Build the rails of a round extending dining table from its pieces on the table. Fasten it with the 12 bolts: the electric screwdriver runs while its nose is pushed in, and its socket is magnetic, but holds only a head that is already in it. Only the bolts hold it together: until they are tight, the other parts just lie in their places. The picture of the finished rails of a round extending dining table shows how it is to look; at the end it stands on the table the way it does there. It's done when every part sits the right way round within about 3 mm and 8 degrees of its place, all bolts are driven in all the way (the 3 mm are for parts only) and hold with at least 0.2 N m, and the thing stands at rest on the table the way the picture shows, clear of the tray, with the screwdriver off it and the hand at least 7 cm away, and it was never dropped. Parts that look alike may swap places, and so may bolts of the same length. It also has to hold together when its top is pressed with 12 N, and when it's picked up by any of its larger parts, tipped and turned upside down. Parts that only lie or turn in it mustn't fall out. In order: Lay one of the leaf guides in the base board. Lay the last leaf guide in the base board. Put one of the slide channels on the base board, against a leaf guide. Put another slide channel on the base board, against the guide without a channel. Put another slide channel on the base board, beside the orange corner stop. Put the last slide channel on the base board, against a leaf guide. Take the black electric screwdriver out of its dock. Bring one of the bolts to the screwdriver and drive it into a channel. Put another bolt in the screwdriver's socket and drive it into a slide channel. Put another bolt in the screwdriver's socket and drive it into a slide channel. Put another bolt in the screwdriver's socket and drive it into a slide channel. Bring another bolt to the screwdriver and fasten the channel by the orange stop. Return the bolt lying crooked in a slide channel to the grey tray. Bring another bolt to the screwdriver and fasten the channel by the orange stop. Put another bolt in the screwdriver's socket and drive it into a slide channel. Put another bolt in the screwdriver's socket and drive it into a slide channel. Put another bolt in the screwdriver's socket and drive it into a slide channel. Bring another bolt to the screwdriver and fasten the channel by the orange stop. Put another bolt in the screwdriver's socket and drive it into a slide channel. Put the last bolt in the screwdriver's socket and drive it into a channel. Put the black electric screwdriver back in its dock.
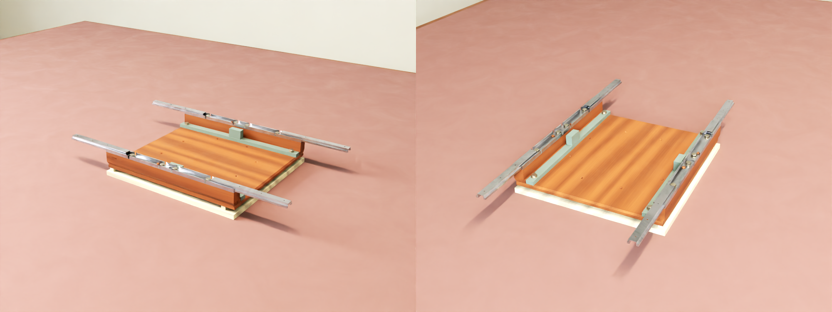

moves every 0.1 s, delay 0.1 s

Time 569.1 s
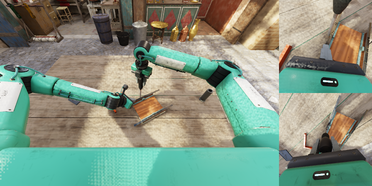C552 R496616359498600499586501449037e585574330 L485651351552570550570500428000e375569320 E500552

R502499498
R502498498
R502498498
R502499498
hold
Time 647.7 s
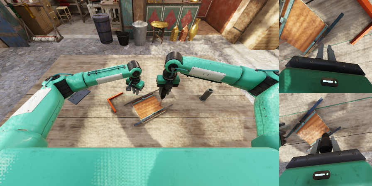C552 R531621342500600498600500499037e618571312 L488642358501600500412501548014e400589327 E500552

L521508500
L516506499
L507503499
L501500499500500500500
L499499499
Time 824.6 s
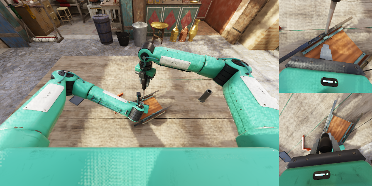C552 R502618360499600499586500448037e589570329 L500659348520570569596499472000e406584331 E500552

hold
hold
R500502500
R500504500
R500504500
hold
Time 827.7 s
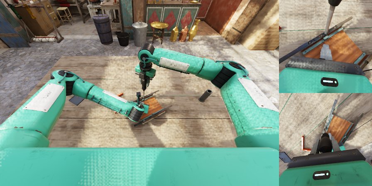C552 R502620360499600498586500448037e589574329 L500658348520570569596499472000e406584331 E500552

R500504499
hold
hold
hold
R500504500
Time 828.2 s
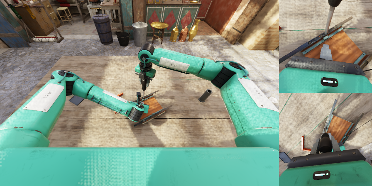C552 R502620360499600499586500448037e589574329 L500658348520570569596499472000e406584331 E500552

hold
hold
hold
R500504499
hold
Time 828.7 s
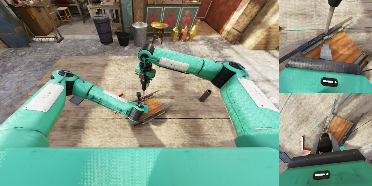C552 R502620360499600498586500448037e589574329 L500658348520570569596499472000e406584331 E500552

hold
hold
hold
hold
hold
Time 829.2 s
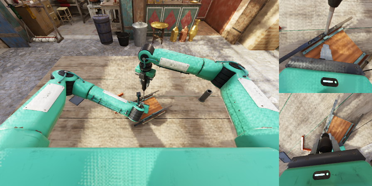C552 R502620360499600498586500449037e589574329 L500658348520570569596499472000e406584331 E500552

hold
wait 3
Re498517497
hold
hold
R500504500
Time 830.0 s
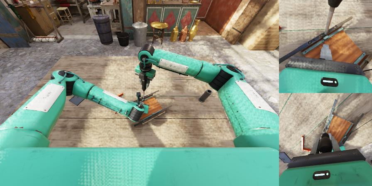C552 R502621360499600498586500448037e588578328 L500659348520570569596499472000e406585331 E500552

hold
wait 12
R500503499
R500500499
R500496500
R499493500
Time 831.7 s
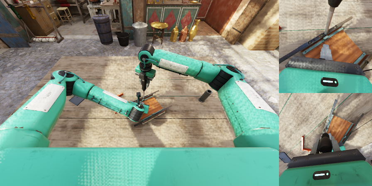C552 R502620360499600498586500448037e588578329 L500659348520570569596499472000e406585331 E500552

R499490499
R499481499
R500475499 L498504499
R499468499e499479504 L500497498500500500500
R499464499e500468505 L501488496
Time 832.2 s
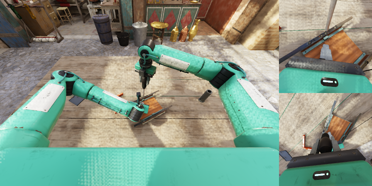C552 R501612360499600498586500448037e588572329 L500659347520570568596499472000e406584331 E500552

R499468498 L498477488e498488503
R500476498 L493472478500500499500
R500487498 L482473472498495495500
R500497499 L469481471493488491500
L457489486489480484500
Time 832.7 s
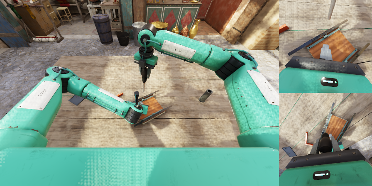C552 R501600359499600498586500448037e588563330 L494647338520571568597494477000e397580329 E500552

L449498503486474479514
L445503511484470478507
L444503513484468479500e438499458
L445502512485467480500
L444501513485466481504
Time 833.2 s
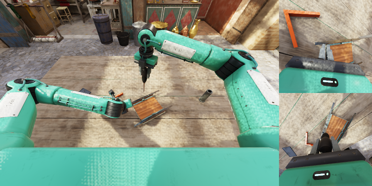C552 R501600359499600498586500448037e588563330 L471646340517580557589463525004e371583314 E500552

L445503512485466482500
L445503512486466483500
L446503511487465484500e471488465
L445503512487464486503
L445503512487464487500
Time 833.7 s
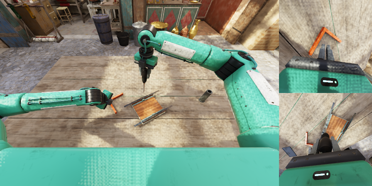C552 R501601359499600498586500448037e588563330 L441648347513589544540455580006e349579292 E500552

L444503511487463488500
L445502511487463489500
L445501512487462491503
L446500512488462492500
L447500511489462493500
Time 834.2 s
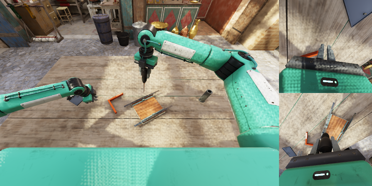C552 R501601360499600498586500448037e588563330 L412650354508596528470476592011e341574278 E500552

L446501510489461495500e497494496
L446501510489461496500
L445500511489460498500
L445500511490461499503
L449504511491463500500
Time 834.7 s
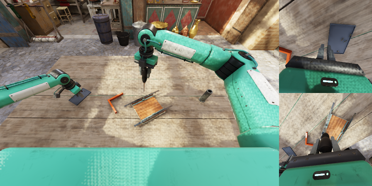C552 R502600359499600498586500448037e588563330 L382650361503599511414497551011e339571275 E500552

L454509509492467501500
L470514505495477501500
L487516502498490501500
L497511499500497501500
L500503499
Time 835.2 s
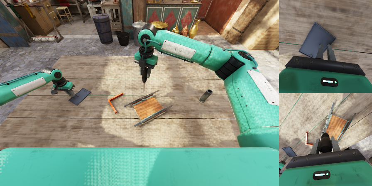C552 R502600359499600498586500448037e589563330 L363657365500600499400500505014e341574278 E500552

hold
hold
hold
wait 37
L501498499500498500500
L501498499500491500500e502498505
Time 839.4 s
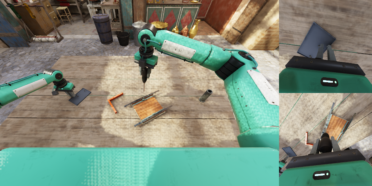C552 R502600359499600498586500448037e589563330 L363657365500600500400500504014e341574278 E500552

L502498499500481500500
L502498499500469500500
L502499498500460500500
L502498498500455500500
L502498498500453500500
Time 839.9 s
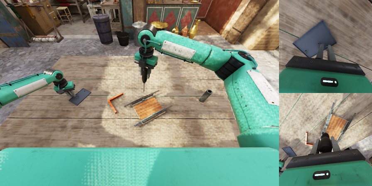C552 R502601359499600498586500448037e589563330 L363657365500600500407500463014e341574278 E500552

L502498498500452500500e502500504
L502498499500452500503
L503498499500451500500
L503500498500451500497
L503498499500452500500
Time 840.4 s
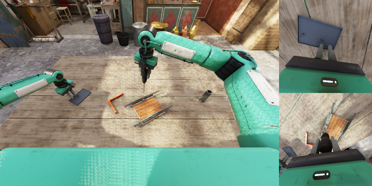C552 R502601359499600498586500448037e589563330 L364658364501600499468499405017e341575278 E500552

L502498498500452501500e501500503
L502499498500454501500
L502498499501459500500
L502498499501469500500
L501498498500479500503
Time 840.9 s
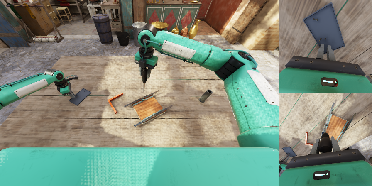C552 R502601359499600498586500448037e589563330 L365657364501600500554500416012e341575278 E500552

L501499498500490500500
L501499499500497500500
hold
L501498499500500500503
L501498499500500500503
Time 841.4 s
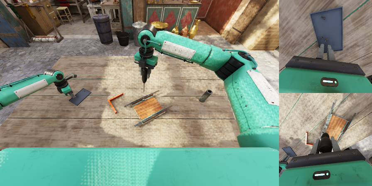C552 R502601359499600498586500448037e589563330 L365657364501600500565499424012e341575277 E500552

L501498499500500500496
hold
hold
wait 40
L501499499500500500503
L502503501501503500500
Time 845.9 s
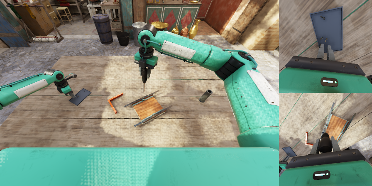C552 R502601359499600498586500448037e589563330 L365657364501600499565499424014e341575278 E500552

L504509504501507501495
L504512505500507501500
R501498499 L503511503500504500500
L501507500
L501504499
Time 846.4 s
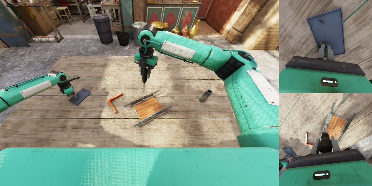C552 R502601359499600498586500448037e589563330 L366663366501600500558500419008e342578280 E500552

hold
hold
L501499499500500501492
hold
hold
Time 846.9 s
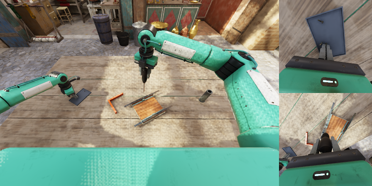C552 R502601359499600498586500448037e589563330 L366663366500600500558500419002e343578280 E500552

hold
hold
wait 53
R502498499 L501498499
R510498502 L500489499
R521497505 L500478499
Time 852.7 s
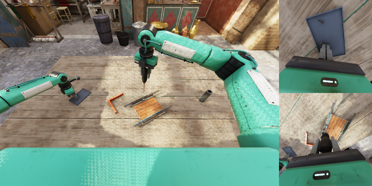C552 R502601359499600498586500449037e589563330 L366663366500600500558500419002e343578280 E500552

R533497508 L503463500501503499500e496486498
R540497510 L508453500501507499500
R536498509 L519460498504521497500
R526498507 L531475496507537496500
R514498503 L537489495510547495500
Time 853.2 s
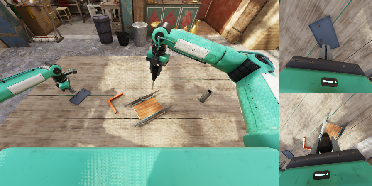C552 R518600364499600498586500448037e600563325 L371645366503600504539503408002e339572277 E500552

L539496495511548496500
L540499495513549497500e499500497
R501499499500499500500 L540497497514548499500
L540497496516548500500
L540498495517547502500
